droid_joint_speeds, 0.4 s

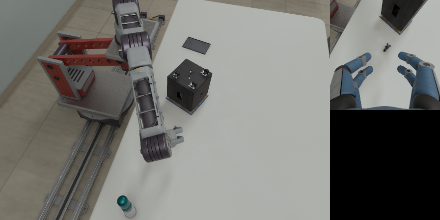R joints 62 68 36 17 109 -83, 664 -542 146, -1 59 -80, 93 30 21, 60, tips 18 -38 146, 18 38 146, -18 38 146, -18 -38 146. Torso joints 355. Base. Camera 768 -963 1001, -15 52 -84, 96 27 0

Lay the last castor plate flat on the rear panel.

[0.07, 0.04, 0.60, 0.55, -0.10, 0.77, 0.52, 0.000, 0.000, 0.000, 0.000, 0.000, 0.000, 0.000, 0.000, 0.000, 0.000, 0.000, 0.000, 0.000, 0.000, 0.000, 0.000]
